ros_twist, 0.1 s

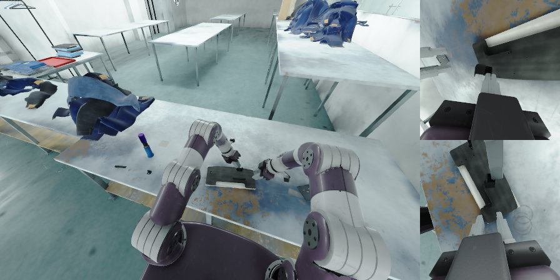R 495 -95 137, 11 41 -91, 99 -10 7, 30. L 541 12 111, 1 -54 -84, 29 81 -51, 0. Base. Camera 21 24 835, 67 22 -71, 31 -95 0

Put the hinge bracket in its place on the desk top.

right_twist: {linear: {x: -0.051, y: -0.089, z: -0.030}, angular: {x: -0.66, y: 0.19, z: -0.01}}
right_gripper: {position: 0.030}
left_twist: {linear: {x: -0.029, y: 0.128, z: -0.043}, angular: {x: 0.61, y: -0.47, z: -1.05}}
left_gripper: {position: 0.000}
cmd_vel: {linear: {x: 0.000, y: 0.000}, angular: {z: 0.00}}
